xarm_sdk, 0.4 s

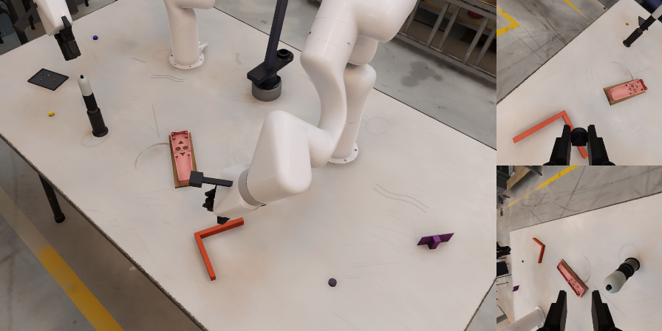R 497 -264 302, 19 59 -78, -2 -79 -61, 28. L 539 303 201, 12 -65 -75, -79 -52 33, 19. Camera 933 750 1001, -49 -43 -76, -67 74 1
right.set_servo_cartesian([497.0, -264.4, 302.5, -142.3, -7.7, -7.6])
right.set_gripper_position(268)
left.set_servo_cartesian([538.6, 303.4, 201.4, 156.5, -34.9, -42.6])
left.set_gripper_position(177)

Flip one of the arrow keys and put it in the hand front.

right.set_servo_cartesian([501.8, -192.6, 312.7, -125.4, 1.0, -18.2])
left.set_servo_cartesian([516.5, 222.0, 244.7, 142.1, -48.8, -34.0])
left.set_gripper_position(85)
